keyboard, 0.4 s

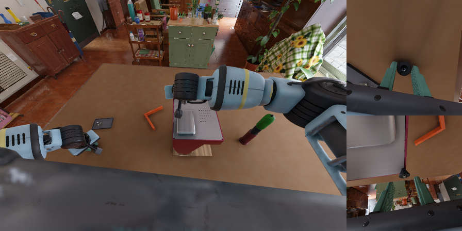R 14 363 406, -11 72 69, -99 0 -15, 42. L -428 584 243, -26 94 22, -63 0 -78, 31. Base. Camera 605, 0 79 61, 100 0 0

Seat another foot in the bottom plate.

L> x5
